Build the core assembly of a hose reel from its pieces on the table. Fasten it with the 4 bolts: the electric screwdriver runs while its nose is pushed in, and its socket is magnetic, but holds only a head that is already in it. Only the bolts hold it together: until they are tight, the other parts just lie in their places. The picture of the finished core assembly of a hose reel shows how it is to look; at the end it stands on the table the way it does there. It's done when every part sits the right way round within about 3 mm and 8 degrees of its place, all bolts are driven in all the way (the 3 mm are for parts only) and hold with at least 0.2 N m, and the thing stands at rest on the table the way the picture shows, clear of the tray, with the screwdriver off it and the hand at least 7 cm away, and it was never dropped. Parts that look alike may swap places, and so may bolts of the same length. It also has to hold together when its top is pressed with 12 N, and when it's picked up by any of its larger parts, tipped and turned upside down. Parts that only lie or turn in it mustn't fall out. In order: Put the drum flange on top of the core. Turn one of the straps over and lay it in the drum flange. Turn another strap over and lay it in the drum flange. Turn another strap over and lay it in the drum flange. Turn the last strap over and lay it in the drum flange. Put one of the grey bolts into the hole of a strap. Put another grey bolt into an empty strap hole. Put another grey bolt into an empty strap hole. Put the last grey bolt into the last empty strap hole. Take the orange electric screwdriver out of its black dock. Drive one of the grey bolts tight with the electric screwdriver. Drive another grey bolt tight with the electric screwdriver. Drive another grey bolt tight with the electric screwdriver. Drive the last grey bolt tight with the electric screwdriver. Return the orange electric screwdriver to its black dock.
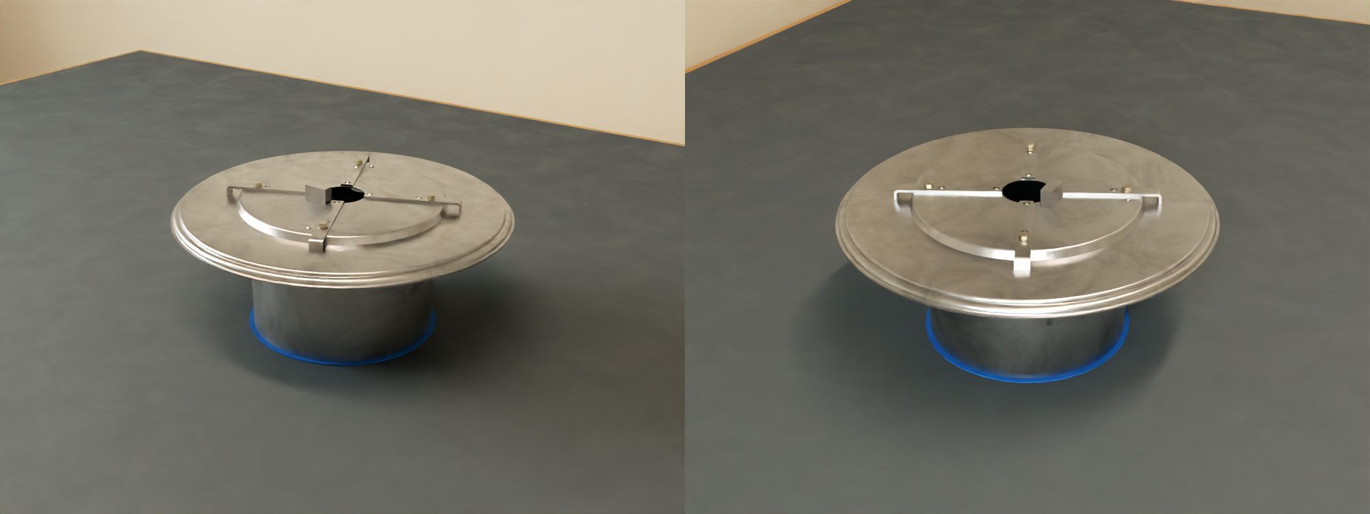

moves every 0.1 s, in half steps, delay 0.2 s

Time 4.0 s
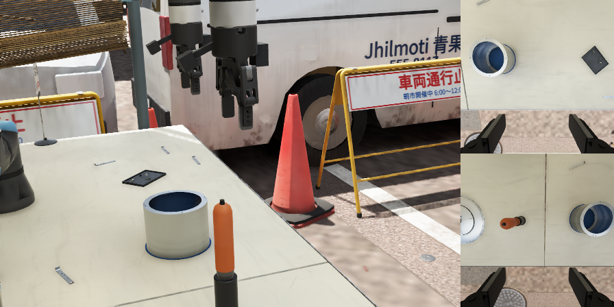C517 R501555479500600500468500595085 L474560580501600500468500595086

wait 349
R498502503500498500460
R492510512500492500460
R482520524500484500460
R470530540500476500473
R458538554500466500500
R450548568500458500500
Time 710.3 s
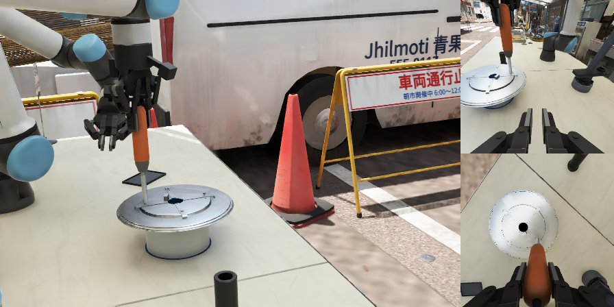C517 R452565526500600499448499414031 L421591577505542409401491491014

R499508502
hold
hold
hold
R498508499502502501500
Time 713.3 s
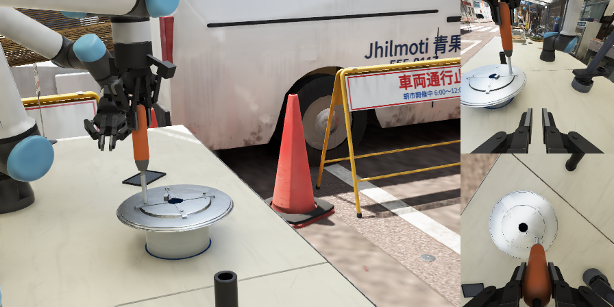C517 R452564526500600499446499416031 L421591577505542409401491491014

hold
hold
hold
hold
hold
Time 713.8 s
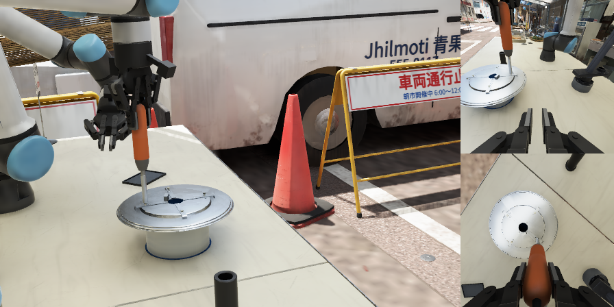C517 R452564526500600499446499416031 L421591577505542409401491491014

hold
hold
hold
R499506502
hold
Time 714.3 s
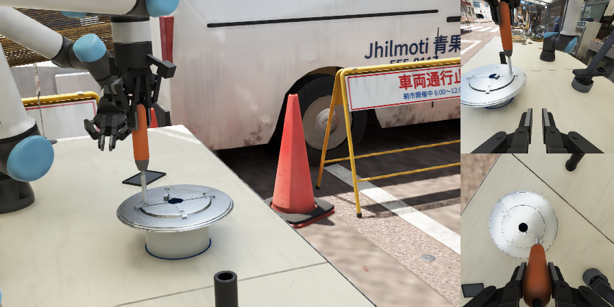C517 R452564526500600499446499416031 L421591577505542409401491491014

R499506502
R498506499
R498508499
R499506502502502501500
R499506502
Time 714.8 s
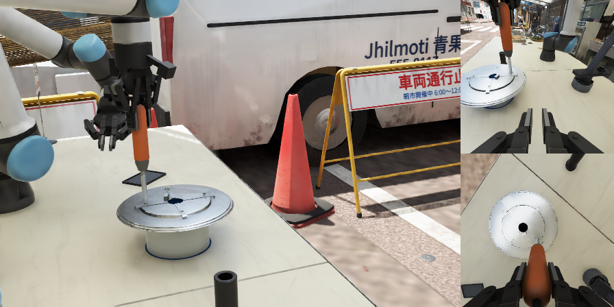C517 R452565526500600499446499416031 L421591577505542409401491491014

R499508502
hold
hold
hold
R500508500
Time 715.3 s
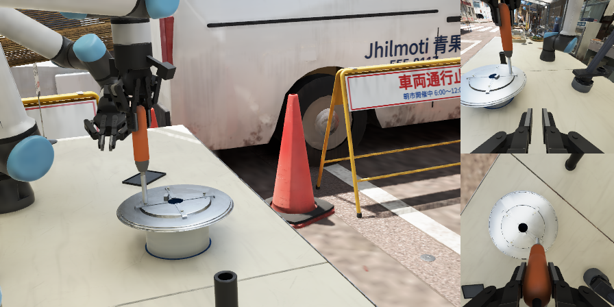C517 R452565526500600499445499416031 L421591577505542409401491491014

R500510500502502501500
R499508502
hold
hold
R498508499
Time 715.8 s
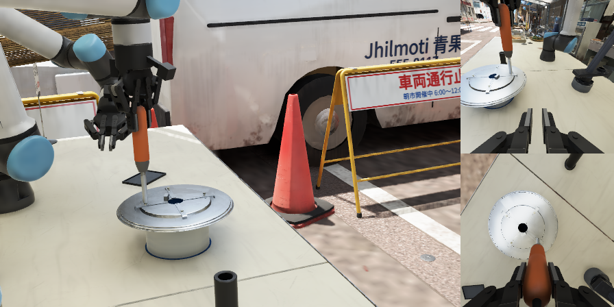C517 R452565526500600499445499417031 L421591577505542409401491491014

hold
hold
R499508502502502501500
hold
hold
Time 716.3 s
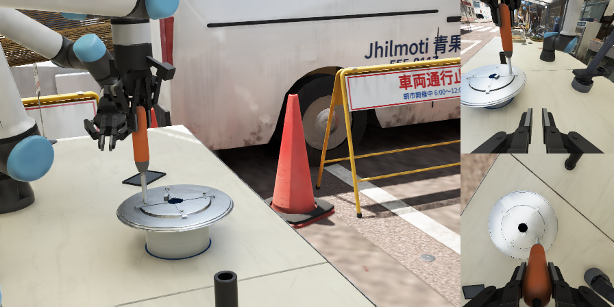C517 R452565526500600499445499417031 L421591577505542409401491491014

hold
hold
hold
R499508502502502501500
hold
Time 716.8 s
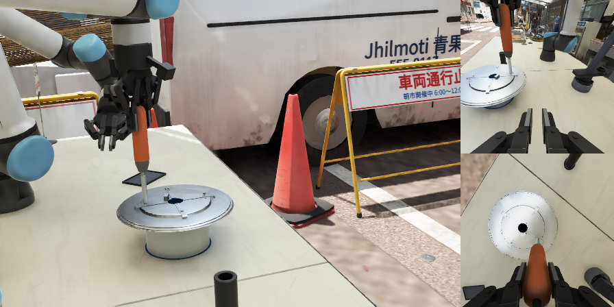C517 R452565526500600499444499417031 L421591577505542409401491491014

hold
hold
R498508499
hold
hold
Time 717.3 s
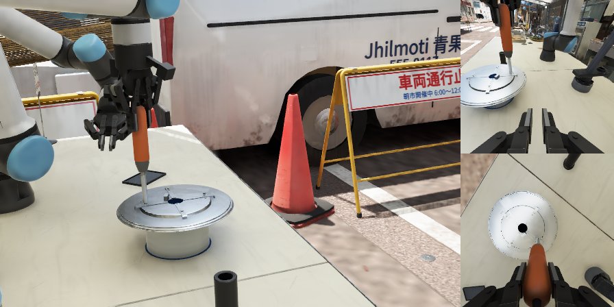C517 R452565526500600499443499418031 L421591577505542409401491491014

R499508502502502501500
hold
hold
hold
hold
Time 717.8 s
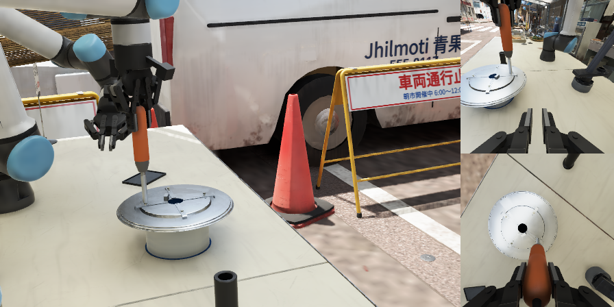C517 R452565526500600499443499418031 L421591577505542409401491491014

hold
R499508502502502501500
hold
hold
hold
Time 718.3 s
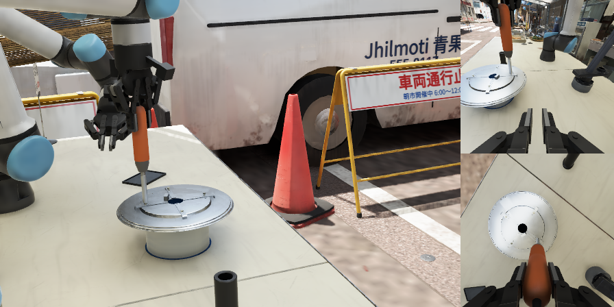C517 R452565526500600499442499419031 L421591577505542409401491491014

hold
hold
hold
hold
hold
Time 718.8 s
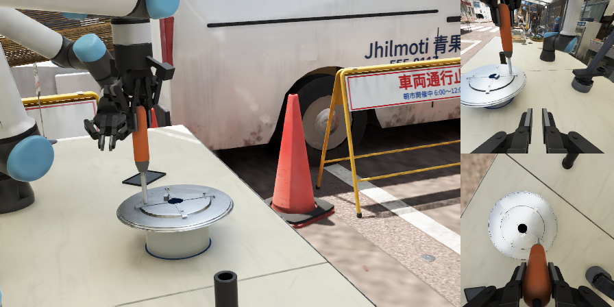C517 R452565526500600499442499419031 L421591577505542409401491491014

hold
hold
hold
hold
hold
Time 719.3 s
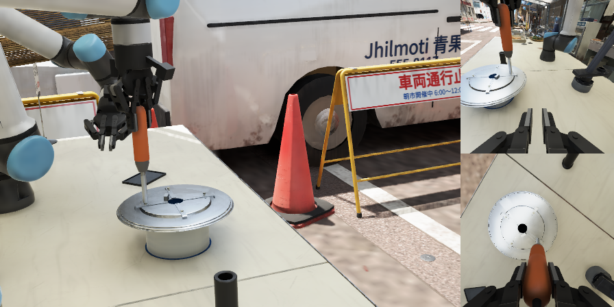C517 R452565526500600499442499419031 L421591577505542409401491491014

hold
R498506499
R498504499
R499502502
R499502502
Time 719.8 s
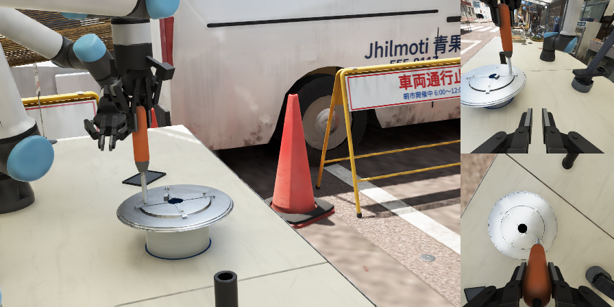C517 R452565526500600499442499419031 L421591577505542409401491491014

R499502502
R499500502
hold
hold
hold
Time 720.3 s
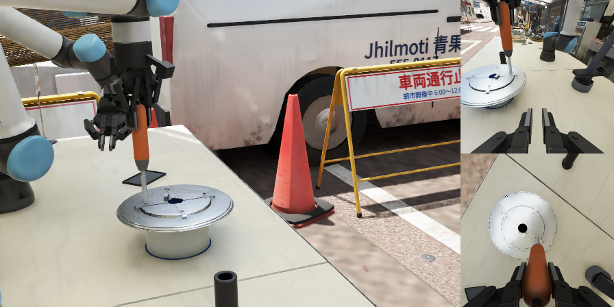C517 R452564526500600498442499419031 L421591577505542409401491491014

hold
hold
hold
hold
hold
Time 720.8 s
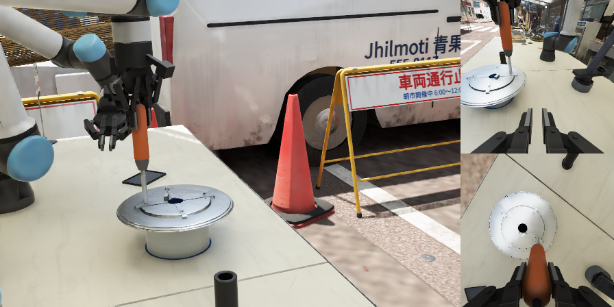C517 R452564526500600498442499419031 L421591577505542409401491491014

hold
hold
hold
R499504502
R499506502
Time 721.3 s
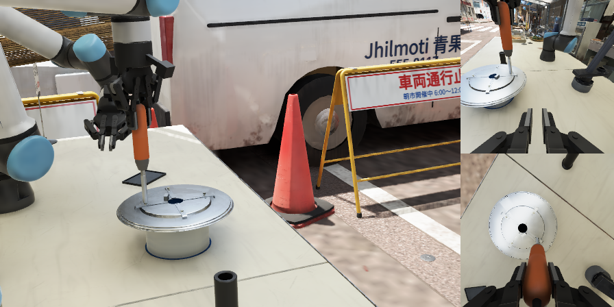C517 R452564526500600498442499419031 L421591577505542409401491491014

R499506502503502499500
R498506499
R500506500
R499506502
R499508502
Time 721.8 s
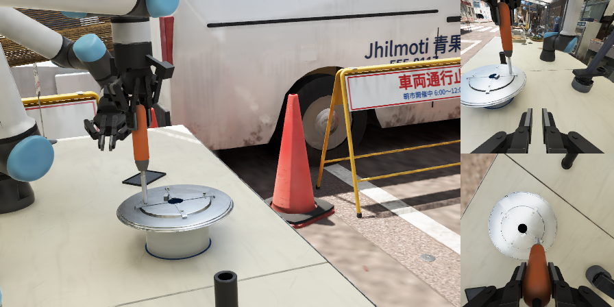C517 R452565526500600499441499419031 L421591577505542409401491491014

hold
R500506500502502501500
R499506502
R499508502
hold
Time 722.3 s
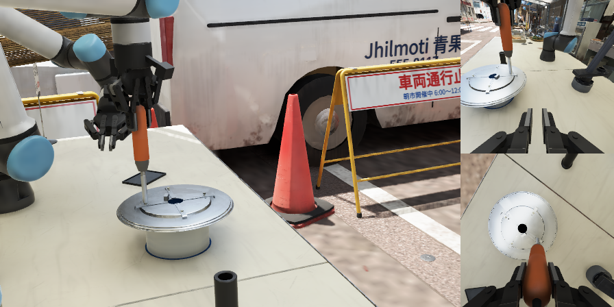C517 R452565526500600499441499419031 L421591577505542409401491491014

R500508500
hold
hold
R497508501503502499500
hold
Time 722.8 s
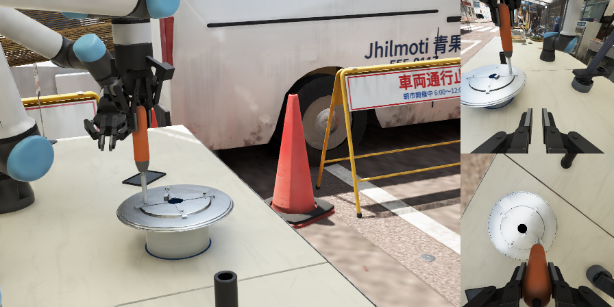C517 R452565526500600498440499420031 L421591577505542409401491491014

hold
hold
hold
hold
R499506502502502501500
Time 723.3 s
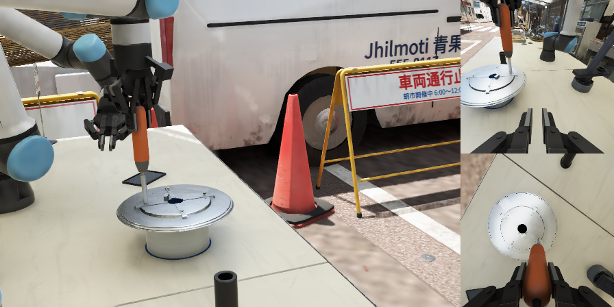C517 R451565526501600499440499420031 L421591577505542409401491491014

hold
R500508500
hold
hold
hold
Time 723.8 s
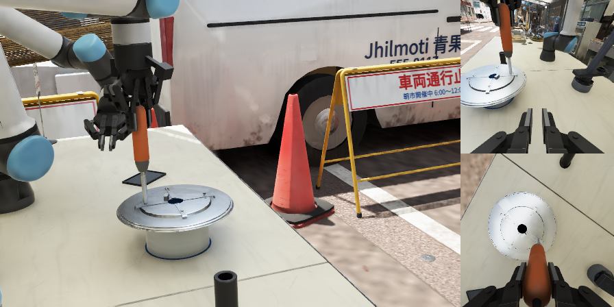C517 R452565526500600498439499421031 L421591577505542409401491491014

hold
R499508502502502501500
hold
hold
hold
